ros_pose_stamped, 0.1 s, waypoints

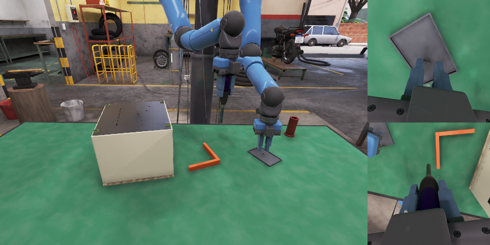R 535 116 273, 0 0 -100, 59 -81 0, 31. L 523 302 38, 2 4 -100, 0 -100 -4, 19. Base. Camera 1217 66 492, -88 -13 -46, -15 99 1
right_pose: {position: {x: 0.5355, y: 0.1162, z: 0.2727}, orientation: {x: 0.952, y: 0.308, z: -0.001, w: 0.001}}
right_gripper: {position: 0.0313}
left_pose: {position: {x: 0.5226, y: 0.3023, z: 0.0381}, orientation: {x: -1.000, y: -0.001, z: -0.010, w: 0.022}}
left_gripper: {position: 0.0186}
base: {forward: 0.0000, left: 0.0000, turn_left: 0.000}

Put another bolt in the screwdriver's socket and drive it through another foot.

right_pose: {position: {x: 0.5351, y: 0.1162, z: 0.2737}, orientation: {x: 0.952, y: 0.306, z: -0.002, w: 0.001}}
right_gripper: {position: 0.0214}
left_pose: {position: {x: 0.5217, y: 0.3085, z: 0.0535}, orientation: {x: -0.913, y: -0.404, z: -0.040, w: 0.046}}
base: {forward: 0.0003, left: -0.0003, turn_left: -0.001}
